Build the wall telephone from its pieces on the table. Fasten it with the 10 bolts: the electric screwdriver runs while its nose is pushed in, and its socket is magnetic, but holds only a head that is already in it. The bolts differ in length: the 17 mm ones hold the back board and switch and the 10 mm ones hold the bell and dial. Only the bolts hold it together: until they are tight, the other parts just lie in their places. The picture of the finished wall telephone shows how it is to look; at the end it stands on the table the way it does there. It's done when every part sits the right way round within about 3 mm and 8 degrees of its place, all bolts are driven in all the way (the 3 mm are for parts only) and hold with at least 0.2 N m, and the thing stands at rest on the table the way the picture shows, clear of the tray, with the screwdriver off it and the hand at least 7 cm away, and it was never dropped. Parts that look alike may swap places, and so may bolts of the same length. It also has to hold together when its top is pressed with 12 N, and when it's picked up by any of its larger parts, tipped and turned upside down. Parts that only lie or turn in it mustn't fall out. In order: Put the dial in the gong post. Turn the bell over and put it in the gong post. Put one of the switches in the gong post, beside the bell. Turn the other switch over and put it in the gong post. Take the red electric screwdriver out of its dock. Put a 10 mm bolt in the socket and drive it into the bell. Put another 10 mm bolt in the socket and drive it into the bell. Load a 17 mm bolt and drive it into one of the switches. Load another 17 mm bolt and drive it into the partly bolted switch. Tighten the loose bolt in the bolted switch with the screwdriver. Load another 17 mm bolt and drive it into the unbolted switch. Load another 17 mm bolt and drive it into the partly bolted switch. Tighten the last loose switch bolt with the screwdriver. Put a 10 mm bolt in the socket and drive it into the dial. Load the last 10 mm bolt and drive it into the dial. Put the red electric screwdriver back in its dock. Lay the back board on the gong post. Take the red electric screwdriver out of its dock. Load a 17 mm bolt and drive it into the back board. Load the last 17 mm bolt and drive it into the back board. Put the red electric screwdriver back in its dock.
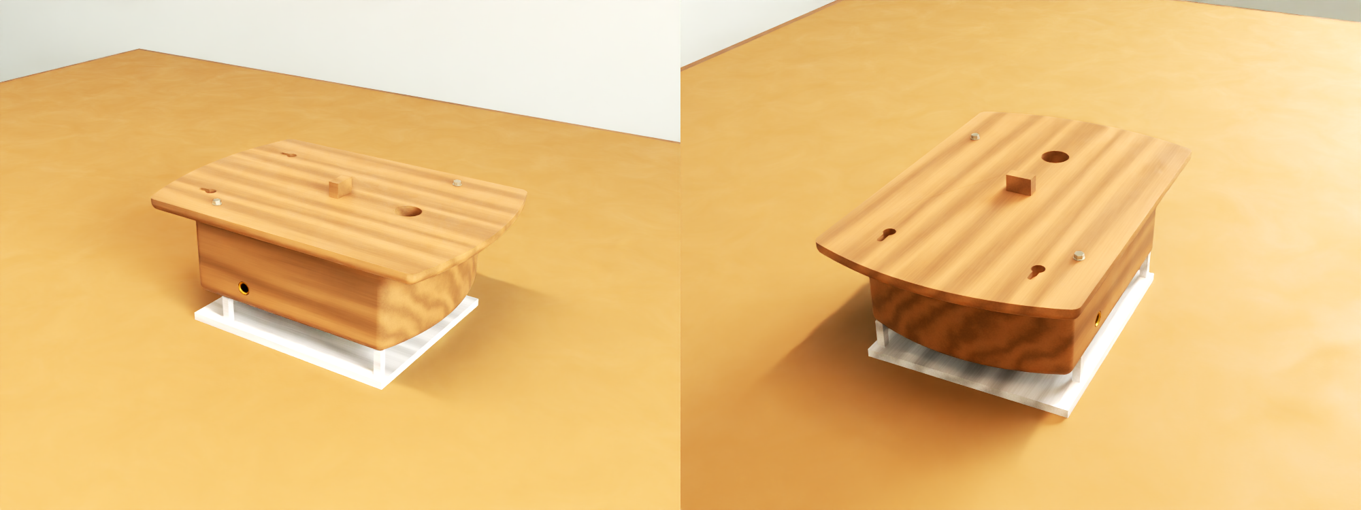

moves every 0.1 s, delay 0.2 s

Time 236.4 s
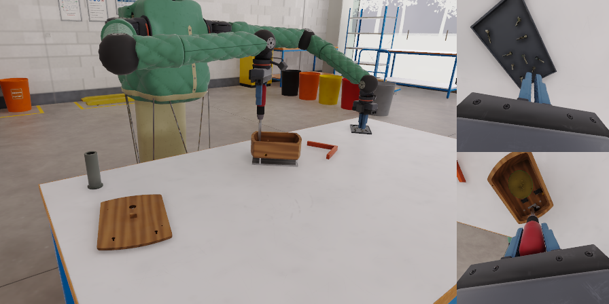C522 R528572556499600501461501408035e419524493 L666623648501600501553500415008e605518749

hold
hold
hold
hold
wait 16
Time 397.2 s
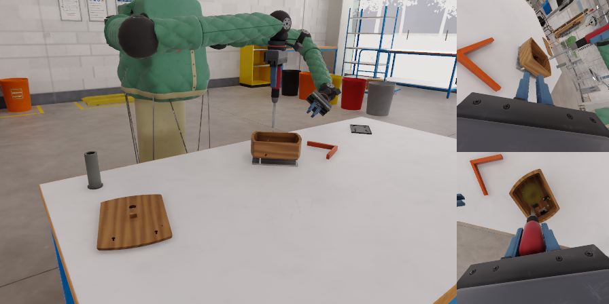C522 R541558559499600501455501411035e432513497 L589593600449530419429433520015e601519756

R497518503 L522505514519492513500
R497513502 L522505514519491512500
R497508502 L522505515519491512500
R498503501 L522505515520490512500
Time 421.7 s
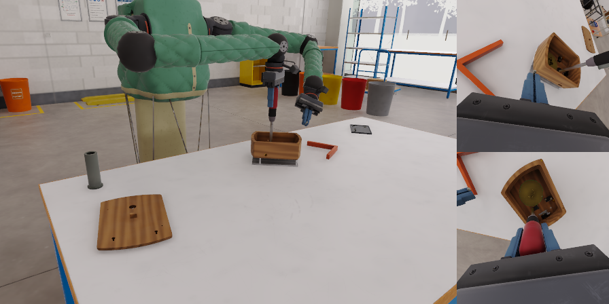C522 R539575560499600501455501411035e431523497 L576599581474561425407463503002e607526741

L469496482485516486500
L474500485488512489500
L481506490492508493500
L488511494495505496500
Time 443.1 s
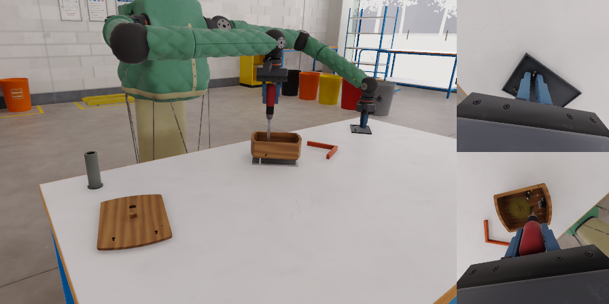C522 R537572557500600501400500510035e426517495 L676627668502600501513500401012e600520758

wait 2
L498499501500500500488
R498499500
R499500500
R499502500 L499499500
R499502501
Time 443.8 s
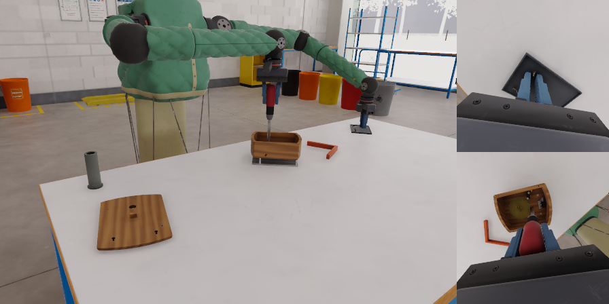C522 R537573557501600501400500510035e426517495 L676627668502600501513500401002e600520758

R498502501
hold
R498499500
hold
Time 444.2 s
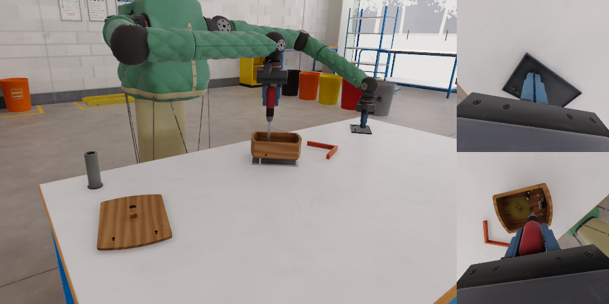C522 R537574557501600501400500510035e427518495 L676627668502600501513501401002e600520758

hold
hold
hold
hold
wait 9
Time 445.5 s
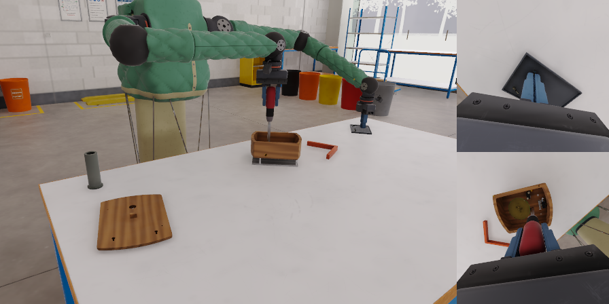C522 R537574557501600501400501510035e426518495 L676627668502600501513501401002e600520757

hold
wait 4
R499497500
R499496500
hold
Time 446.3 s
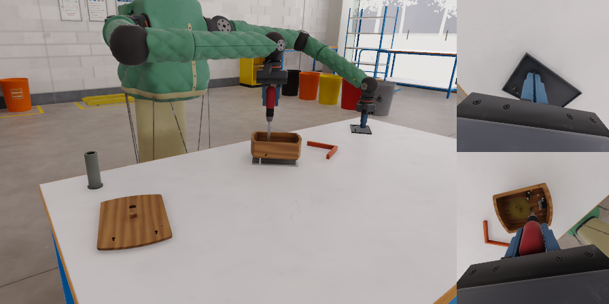C522 R537574557501600501400501510035e426518495 L676627668502600501513501401002e600520757

hold
R498498501
R498499501
hold
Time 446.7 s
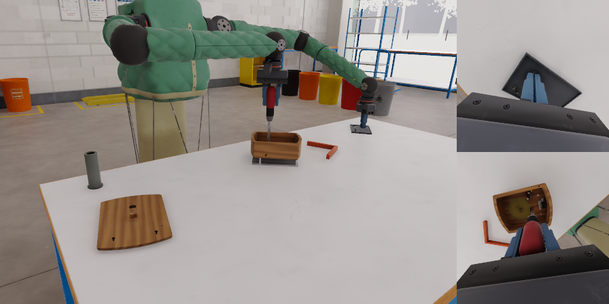C522 R537574557500600501400500510035e427518495 L676627668502600501513501401002e600520758

R499499500
hold
hold
hold
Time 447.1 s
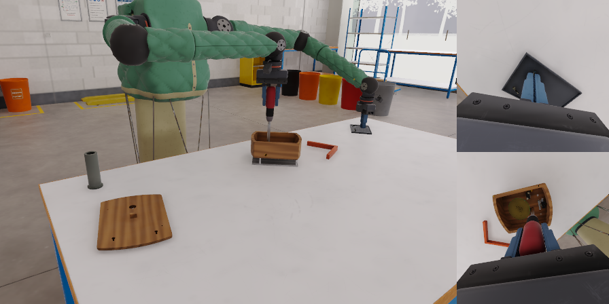C522 R537574557500600501400500510035e427518495 L676627668502600501513501401002e600520757

hold
hold
hold
hold
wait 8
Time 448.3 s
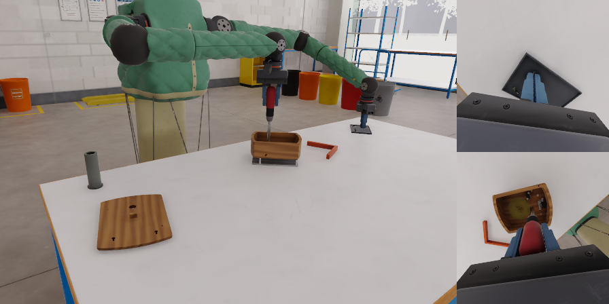C522 R537574557500600501400500510035e427518495 L676627668502600501513501401002e600520757

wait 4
R498498500
R499497500
hold
R499496501
R498497501
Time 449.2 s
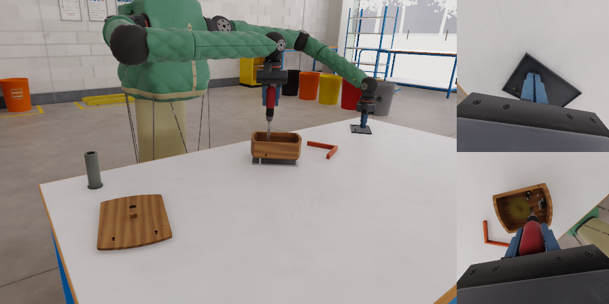C522 R537574557501600501400500510035e426518495 L676627668502600501513501401002e600520757

hold
R498499500
R499499500
R499499500
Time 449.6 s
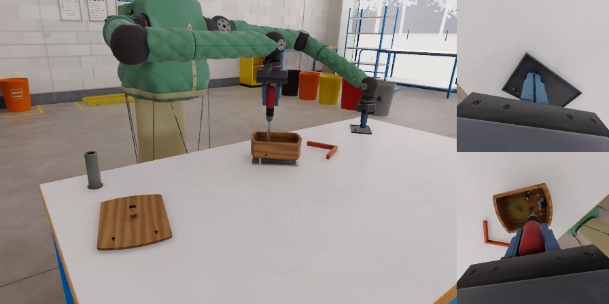C522 R537574557500600501400500510035e426518495 L676627668502600501513501401002e600520758

hold
hold
hold
hold
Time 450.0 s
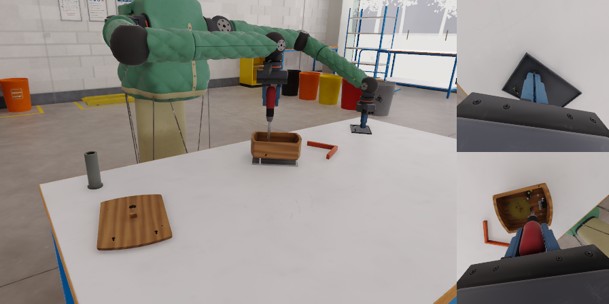C522 R537574557501600501400500510035e426518495 L676627668502600501513501401002e600520757

hold
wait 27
L499498500
R498499501 L499495500
R498500501 L498490500
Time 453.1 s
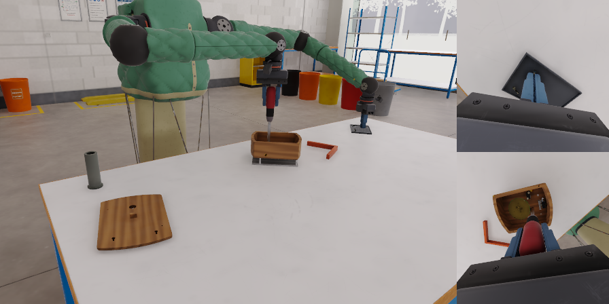C522 R537574557501600502400501510035e426518495 L676627668502600501513501401002e600520757

R498501501 L495481498499501499500
R498502500 L491475494497504498500
R498503500 L483475486495508496500
L474480478493512495500
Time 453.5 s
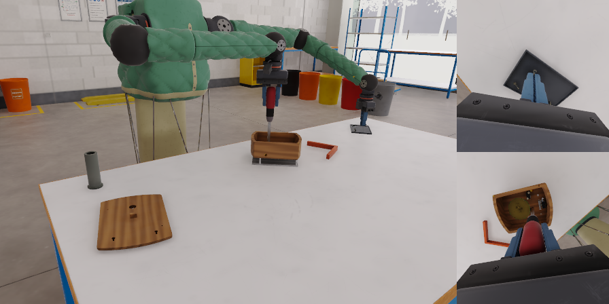C522 R537574557501600501400500510035e426518495 L675622668503600500511499401002e600518759

R499502500 L466485470491516494500
L462490467490518493500
R499502501 L460492465489519493500
L459491464488519493500
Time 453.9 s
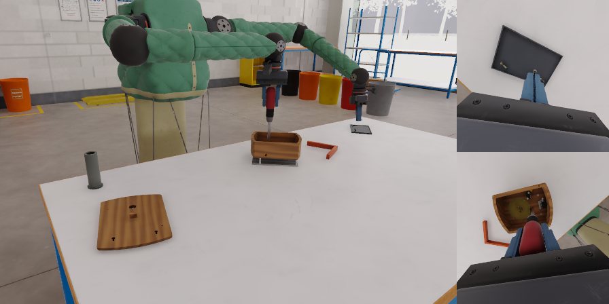C522 R537575557501600501400501510035e426518495 L663615656510599487490488401002e597510763

L458490464488520493500
R498502500 L457491464489520493500
L458491464489519493500
L457490463488520492500
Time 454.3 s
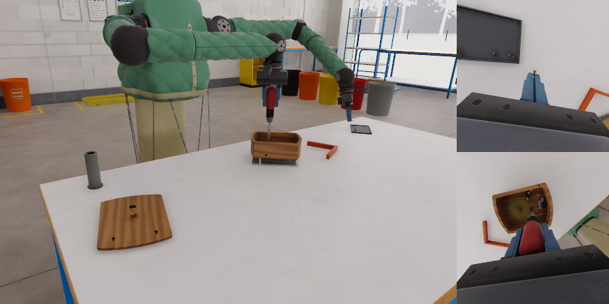C522 R537575557500600501400500510035e427518496 L645612640514594468460476412002e596506765

R499502501 L457491465488519492500
L456491465489519493500
L455491465489520493500
L456491466489519493500
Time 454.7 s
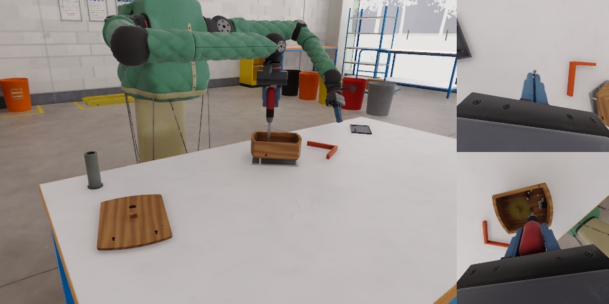C522 R537575557500600501400500510035e427518496 L627608624513585449433469432002e596507764

L456491466488519493500
L456490465488520492500
L457489466489519492500
R499502501 L454489466489520493500e508529482
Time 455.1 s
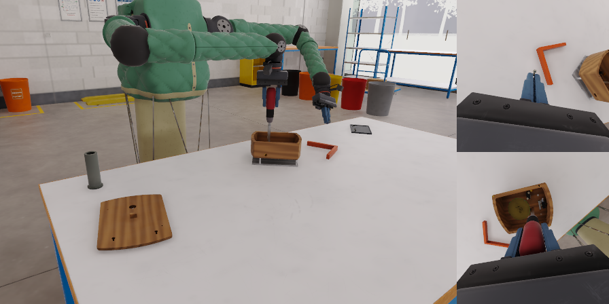C522 R537575557500600501400500510035e427518496 L608605608504574433414469460002e598513761

L455490467489520493500
L451488464487521492500
L453491466488519493500
R498502501 L455491468489519493500
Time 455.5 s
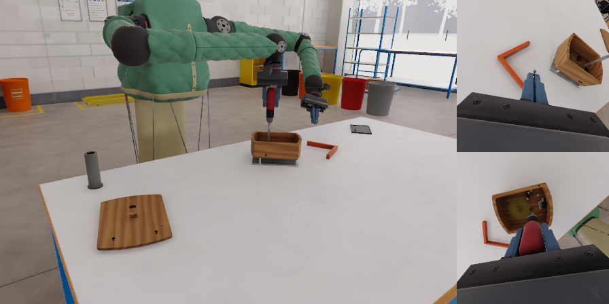C522 R537575557500600501400500510035e427519496 L589601593490563423403476493002e601523755

L454490467489519492500
R499502501 L455491468489519492500
L460495473491517494500
L468500479492513495500e503525472
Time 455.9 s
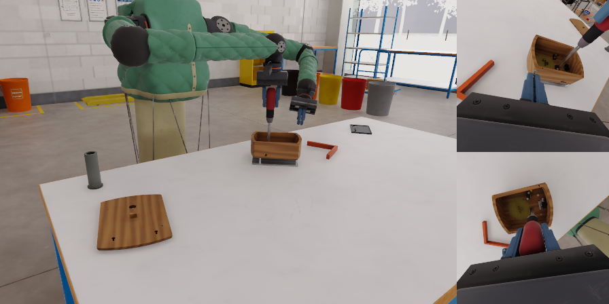C522 R537575557500600501400500510035e427519496 L570598578473552419404489525002e604537745

R498502501 L477507486494509497500
L486511492497505498500
L493511497
L497507499
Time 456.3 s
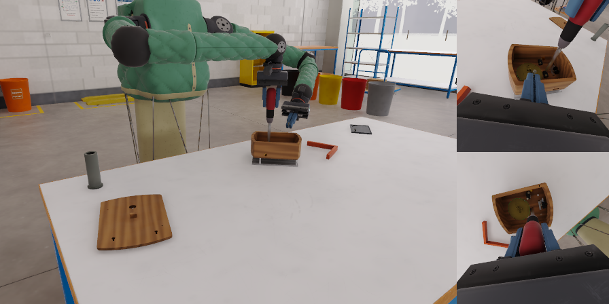C522 R537576557500600501400500510035e427519496 L558600569462545419409499542002e605548735

L499504500
L499502500
R499502500
L498501500
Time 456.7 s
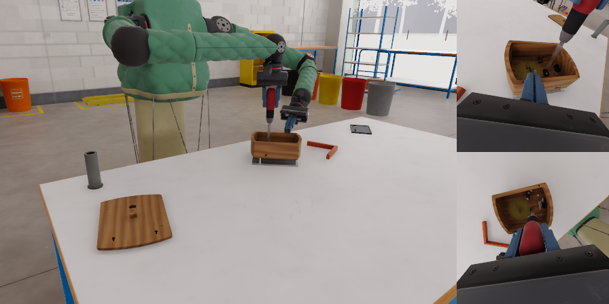C522 R537576557500600501400500510035e427519496 L557603569461545420410499543002e605551733

hold
hold
R498502501
hold
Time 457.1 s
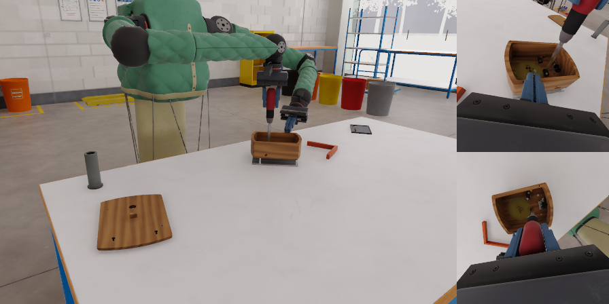C522 R537576557500600501400500510035e427519496 L557603569462545419410500543002e605551733

hold
R499502500
hold
hold
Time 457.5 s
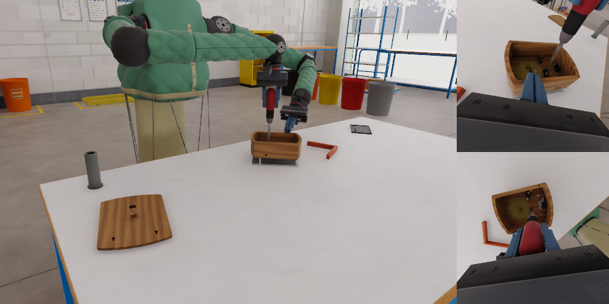C522 R537576557500600501400500510035e427519496 L557603569462545419410500543002e605551733

hold
hold
hold
hold
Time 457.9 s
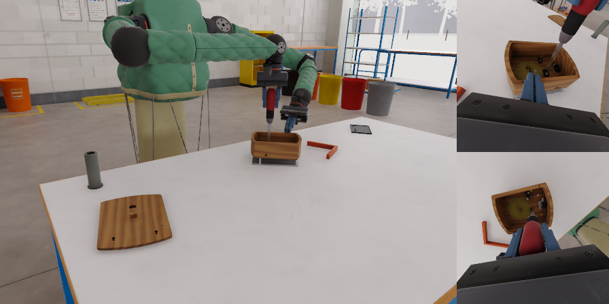C522 R537576557500600501400500510035e427519496 L557603569462545419410500543002e605551733

R499502501
hold
hold
hold
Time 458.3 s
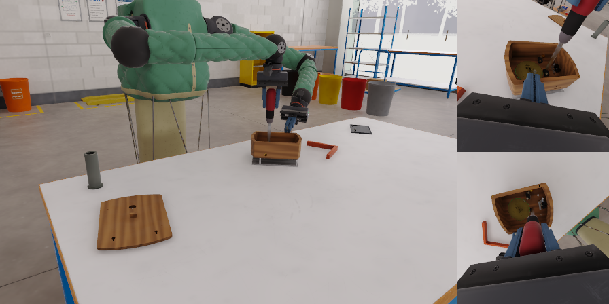C522 R537576557500600501400500510035e427519496 L557603569462545419410500543002e605551733

hold
hold
R498502501
hold
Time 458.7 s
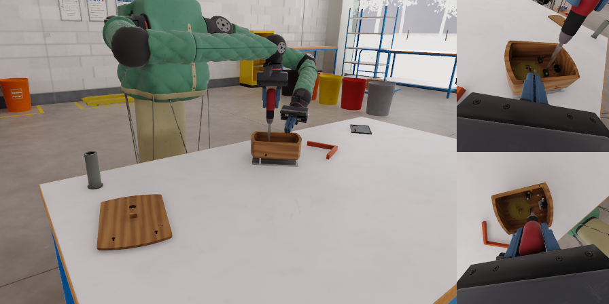C522 R537576557500600501400500510035e428519496 L557603569462545419410500543002e605551733

R499502501
hold
hold
hold
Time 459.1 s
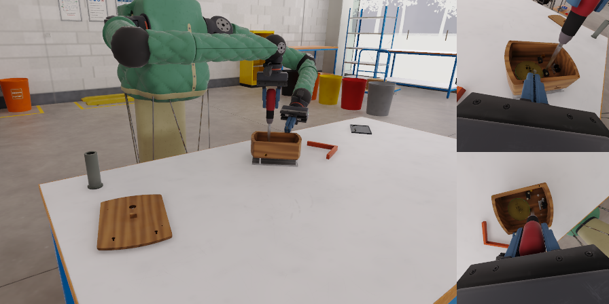C522 R537576557500600501400500510035e427519496 L557603569462545419410500543002e605551733

hold
hold
R499502500
hold
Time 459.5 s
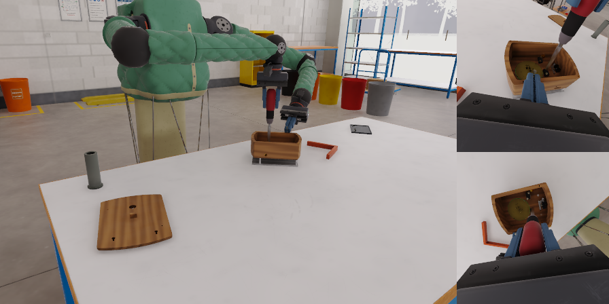C522 R537576557500600501400500510035e428519496 L557603569462545419410500543002e605551733

hold
hold
hold
hold
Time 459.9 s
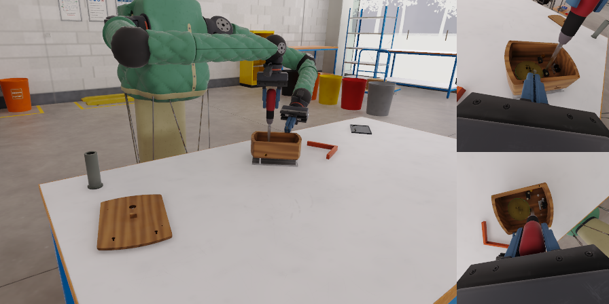C522 R537577557500600501400500510035e427519496 L557603569462545419410500543002e605551733

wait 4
R499500501
R499498501
R498495500
R497492499501500498500
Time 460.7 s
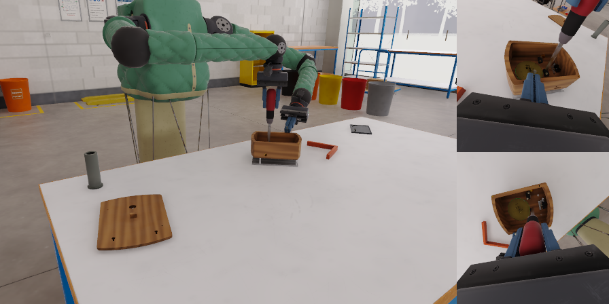C522 R537576557500600501400500510035e428519496 L557603569462545419410500543002e605551733

R495489497504500496500
R493489494507500494500
R490495490511500491500
R488500487514500489500
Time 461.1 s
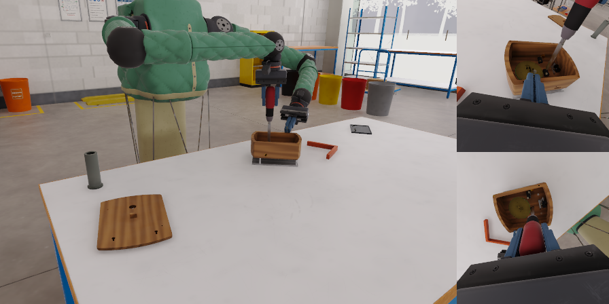C522 R536574556504600505401503510035e424519495 L557603569461545419410499543002e605551733

R488503488513500490500
R490503491510500492500
R494502495506500495500
R497501497503500498500
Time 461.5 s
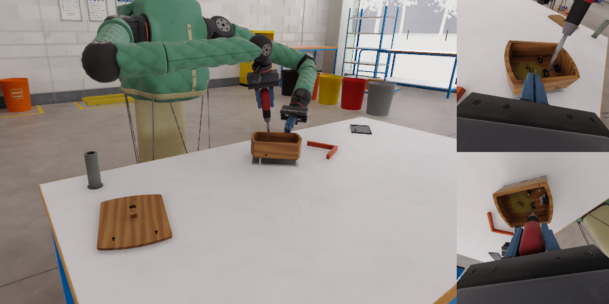C522 R532574551518596524402515511035e408529491 L557603569462545419410500543002e605550733

hold
hold
hold
R498498500
